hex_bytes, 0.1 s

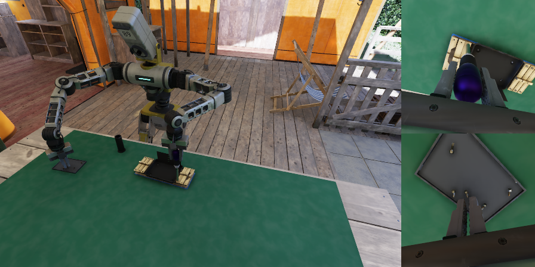R -718 818 820, 0 100 0, 74 0 68, 6. L -100 655 714, 0 100 0, -98 0 20, 35. Base. Camera 852, 1 59 81, 100 -2 0

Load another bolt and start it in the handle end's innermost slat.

7FD7FF81E800800800ED0800800800800800800FFF800800800
